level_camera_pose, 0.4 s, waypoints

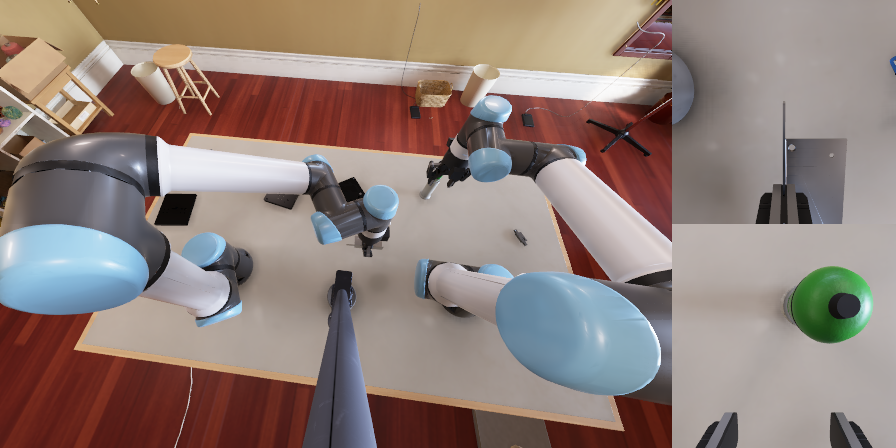R 365 642 460, 0 100 0, 99 0 -12, 58. L 98 701 250, 0 100 0, 8 0 100, 0. Camera 842, 0 91 42, 100 0 0
R591660365500600500599500488058 L525675313500600500508500600000

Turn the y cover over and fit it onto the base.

R591661365 L523671327485596478493521597000
